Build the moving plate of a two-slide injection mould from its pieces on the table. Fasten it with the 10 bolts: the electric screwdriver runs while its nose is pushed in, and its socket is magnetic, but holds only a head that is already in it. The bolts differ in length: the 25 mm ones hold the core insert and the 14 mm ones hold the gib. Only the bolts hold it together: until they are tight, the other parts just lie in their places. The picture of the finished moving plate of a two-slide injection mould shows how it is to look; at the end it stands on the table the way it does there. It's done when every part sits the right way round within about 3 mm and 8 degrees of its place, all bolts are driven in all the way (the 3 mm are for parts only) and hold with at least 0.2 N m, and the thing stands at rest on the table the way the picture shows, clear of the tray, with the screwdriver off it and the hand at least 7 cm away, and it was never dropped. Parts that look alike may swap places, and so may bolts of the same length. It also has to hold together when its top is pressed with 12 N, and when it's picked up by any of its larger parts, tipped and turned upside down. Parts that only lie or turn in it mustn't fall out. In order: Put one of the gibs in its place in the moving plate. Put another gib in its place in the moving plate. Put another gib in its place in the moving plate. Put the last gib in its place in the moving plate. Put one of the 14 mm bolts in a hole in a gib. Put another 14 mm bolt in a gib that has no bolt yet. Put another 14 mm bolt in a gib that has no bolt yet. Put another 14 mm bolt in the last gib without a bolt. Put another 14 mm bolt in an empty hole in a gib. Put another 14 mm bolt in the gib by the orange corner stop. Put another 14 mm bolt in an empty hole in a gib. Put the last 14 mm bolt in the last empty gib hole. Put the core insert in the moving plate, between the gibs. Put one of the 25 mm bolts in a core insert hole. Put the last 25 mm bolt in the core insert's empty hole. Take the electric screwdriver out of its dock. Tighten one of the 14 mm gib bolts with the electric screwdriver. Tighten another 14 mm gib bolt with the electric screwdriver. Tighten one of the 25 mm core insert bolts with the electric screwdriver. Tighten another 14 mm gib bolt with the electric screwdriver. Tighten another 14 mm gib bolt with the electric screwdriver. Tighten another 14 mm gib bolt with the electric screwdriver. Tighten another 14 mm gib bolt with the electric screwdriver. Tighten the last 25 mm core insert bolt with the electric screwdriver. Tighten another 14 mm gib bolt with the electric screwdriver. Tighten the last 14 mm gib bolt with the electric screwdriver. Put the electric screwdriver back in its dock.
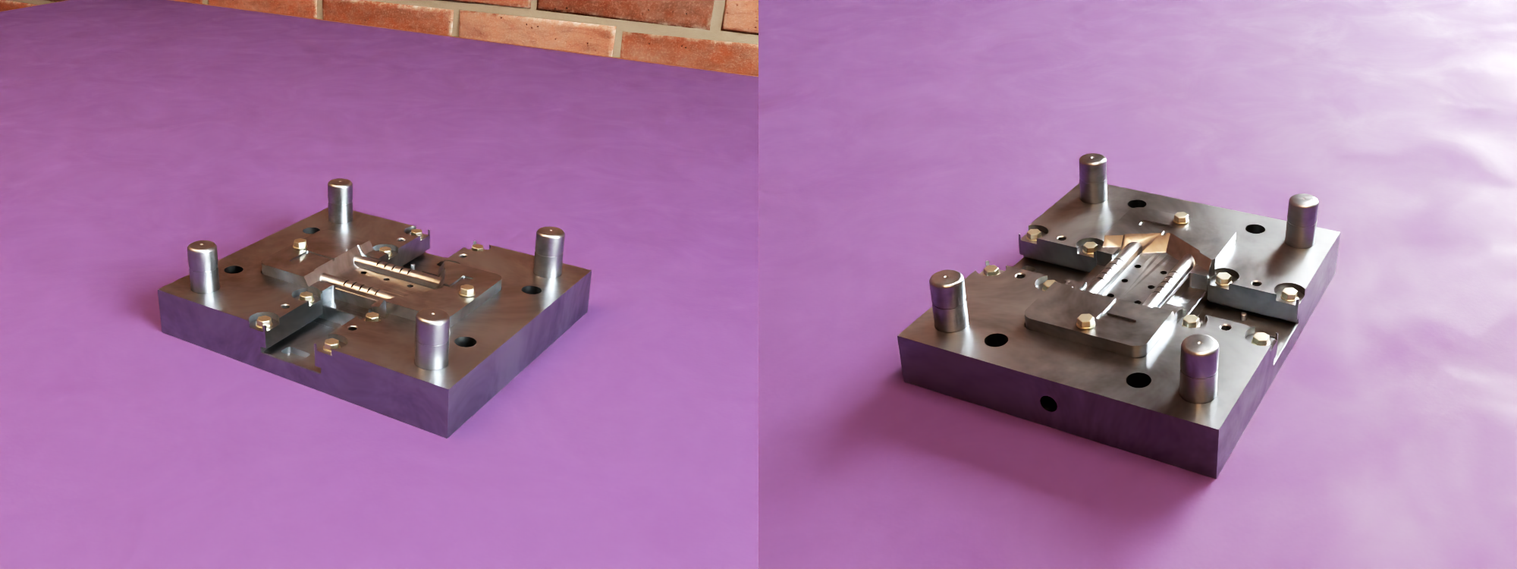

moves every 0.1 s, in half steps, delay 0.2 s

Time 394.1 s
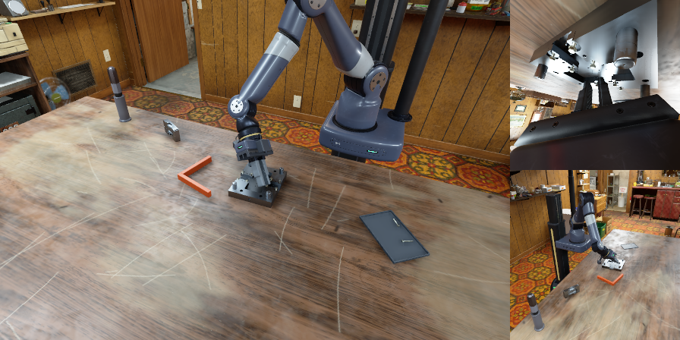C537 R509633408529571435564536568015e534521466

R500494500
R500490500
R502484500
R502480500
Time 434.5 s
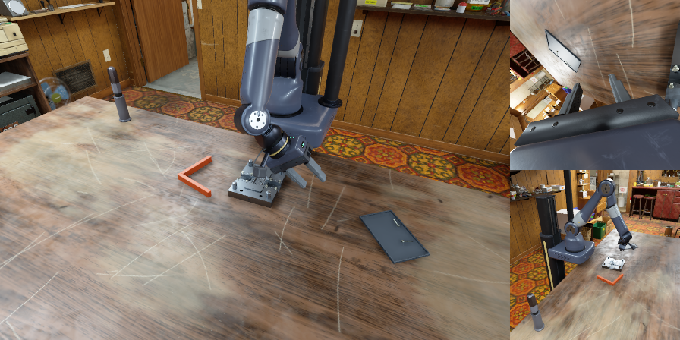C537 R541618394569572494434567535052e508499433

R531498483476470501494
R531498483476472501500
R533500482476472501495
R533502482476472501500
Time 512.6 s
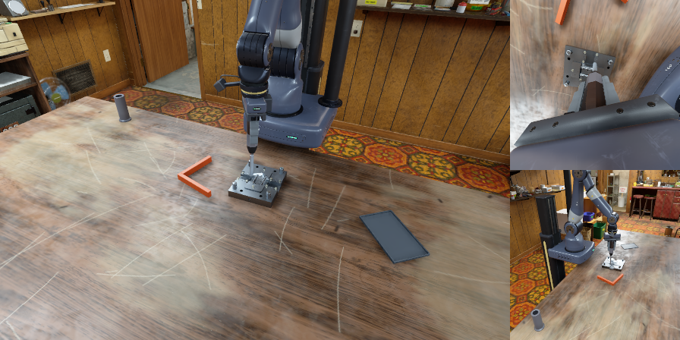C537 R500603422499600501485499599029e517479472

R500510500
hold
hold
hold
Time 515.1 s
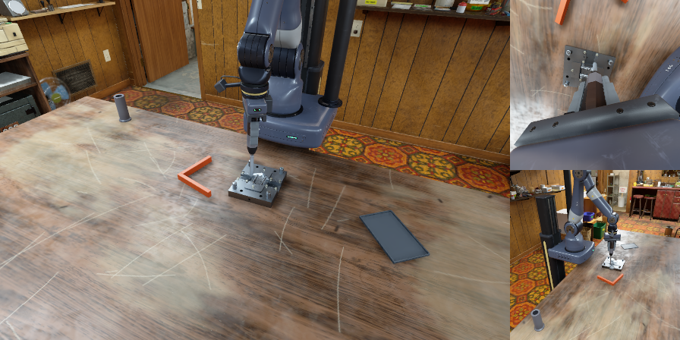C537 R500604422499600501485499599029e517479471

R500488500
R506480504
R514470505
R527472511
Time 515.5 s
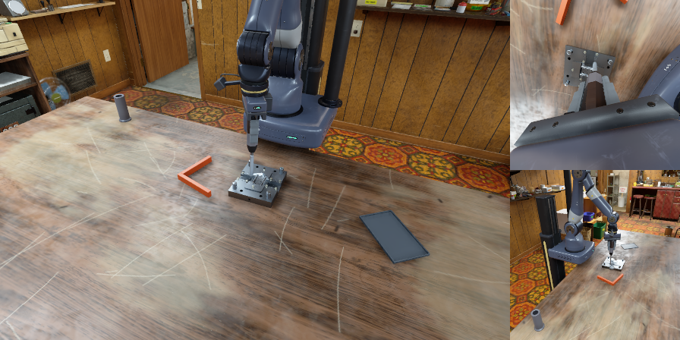C537 R500602422499600501485499599029e517479472

R533478513
R533490513
R529500511
R518508507
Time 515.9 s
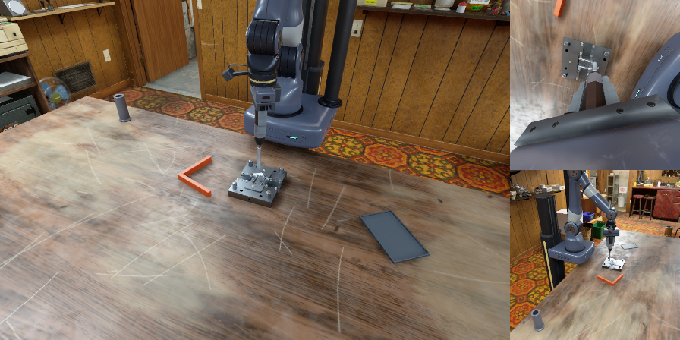C537 R506597424499600501485499599029e520477480

R508510504
R502510502
R500508502
R500510502
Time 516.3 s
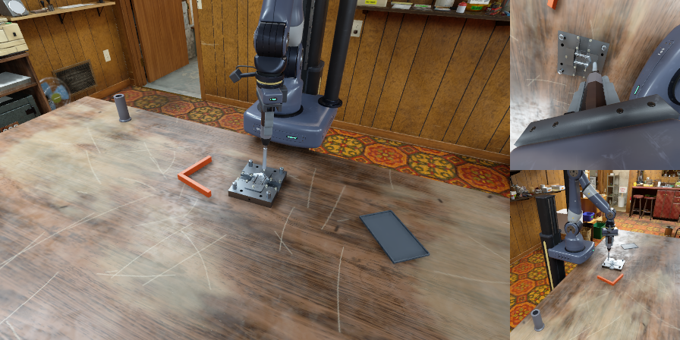C537 R509599425499600501485499599029e521477480

R500512502
R500512502
hold
R500512500
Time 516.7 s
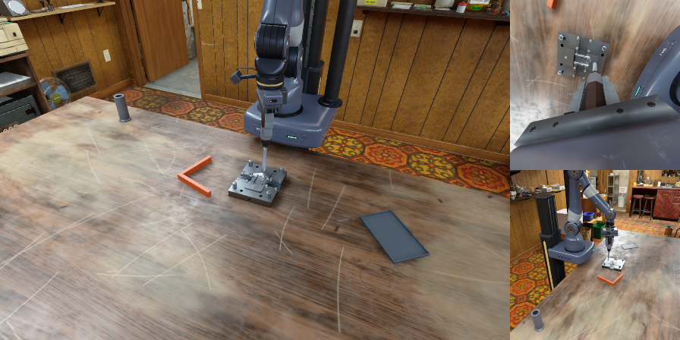C537 R509600425498600501485499599029e521477479

hold
hold
hold
hold
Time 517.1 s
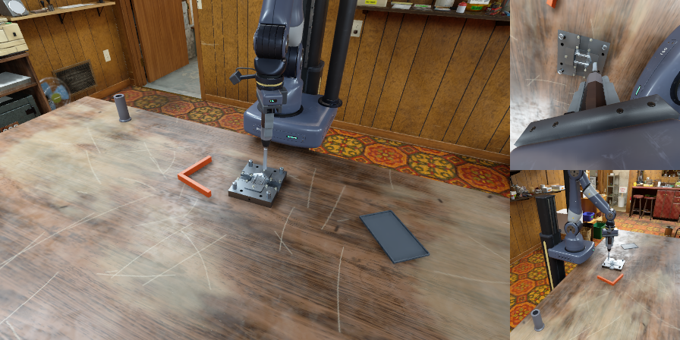C537 R509600425499600500485500599029e521477479

hold
R502514498
hold
hold
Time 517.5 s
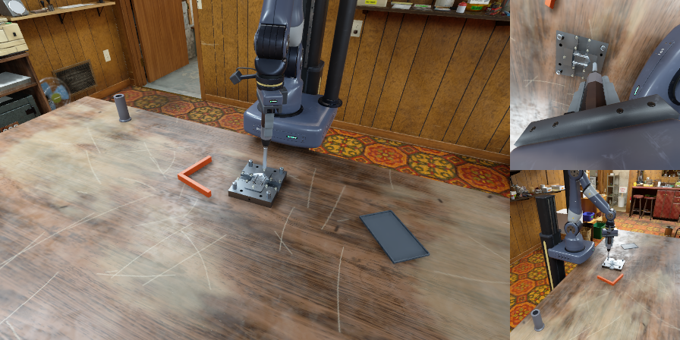C537 R510600425500600502485498599028e521477479

hold
hold
hold
hold
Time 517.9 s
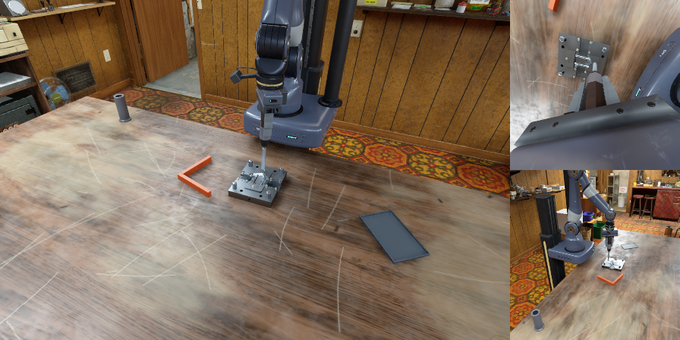C537 R509600425497600501485499599029e521477479

R498514498
hold
R500516502
hold
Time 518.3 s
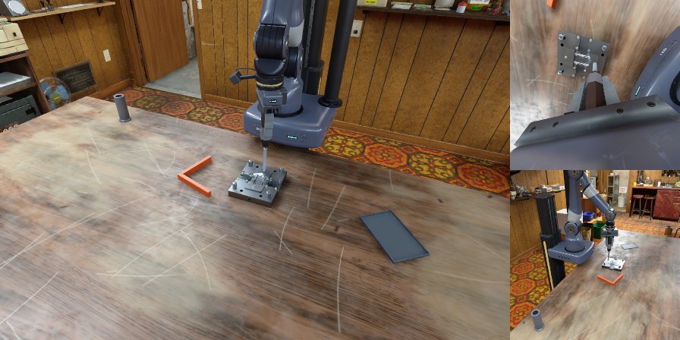C537 R509600425499600500485500599029e521477479

hold
hold
hold
hold
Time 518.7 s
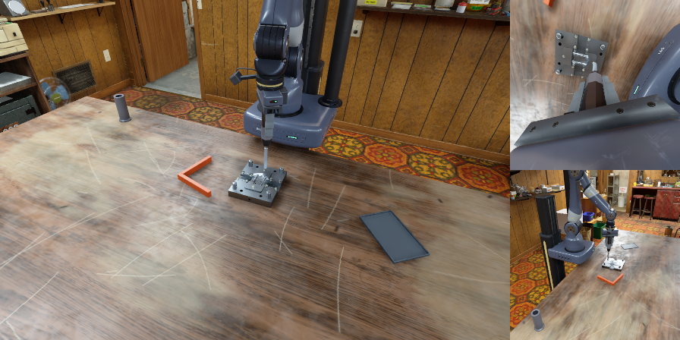C537 R510600425501600502485498599029e521477478

R502518506
hold
hold
hold
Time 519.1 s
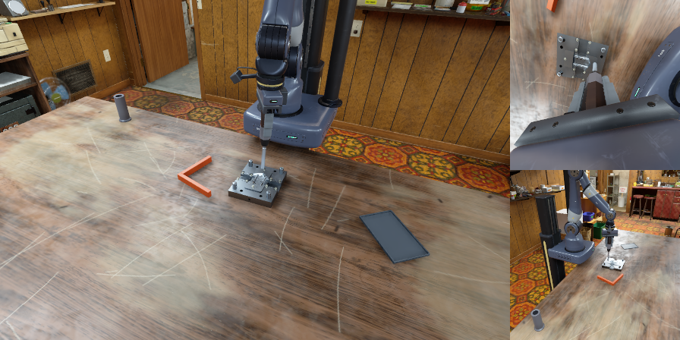C537 R509600426497600503485497599029e521477479

hold
R496518504
hold
hold
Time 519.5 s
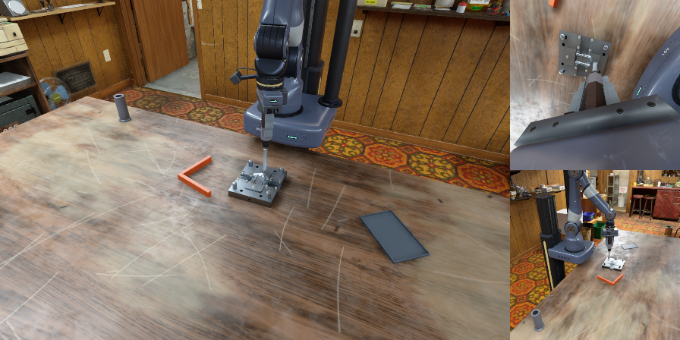C537 R509600424498600499485501599029e521477479

hold
R500518496
hold
hold
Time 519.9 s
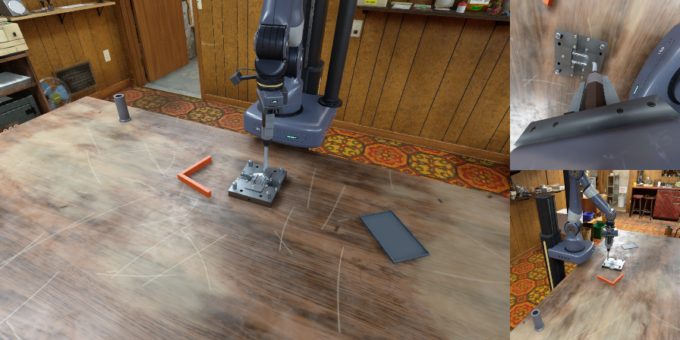C537 R510600425501600502485498599029e521477478

hold
hold
hold
R498520496
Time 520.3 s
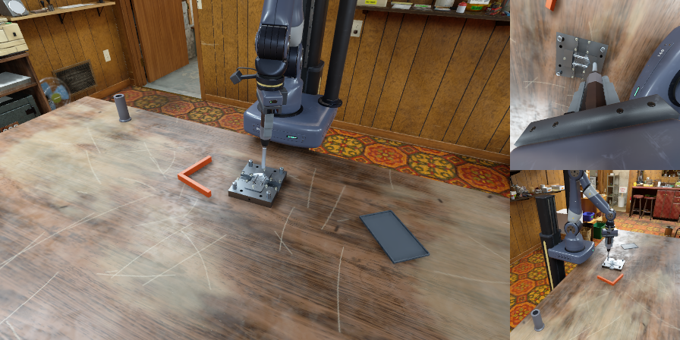C537 R509600426498600503485497599029e521477478

hold
hold
hold
hold
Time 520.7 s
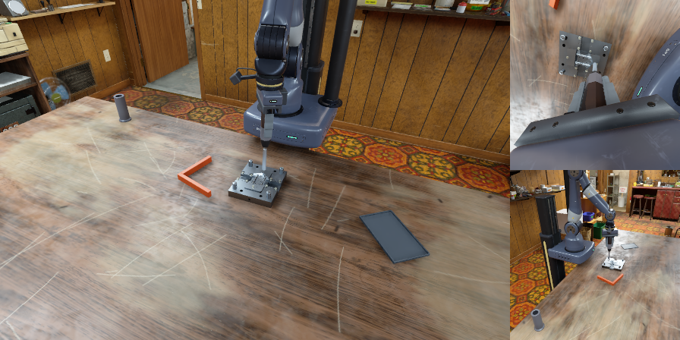C537 R509600425497600499485501599029e521477479

hold
R498520494
hold
hold
